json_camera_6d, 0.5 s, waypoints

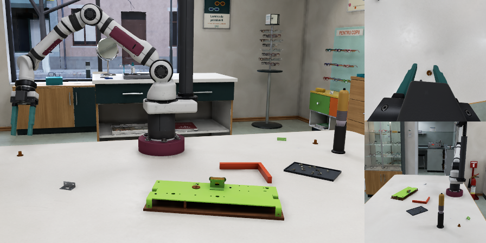R -539 36 1258, 0 98 -19, -100 -1 -1, 43. Camera 385, 1 -98 -20
{"arm": {"position": [-0.539, 0.036, 1.258], "rotation": [0.015, -0.193, -0.981, -1.000, -0.007, -0.013], "gripper": 0.043}}

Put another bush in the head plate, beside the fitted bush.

{"arm": {"position": [-0.558, 0.047, 1.297], "rotation": [-0.106, -0.210, -0.972, -0.993, -0.030, 0.114], "gripper": 0.043}}
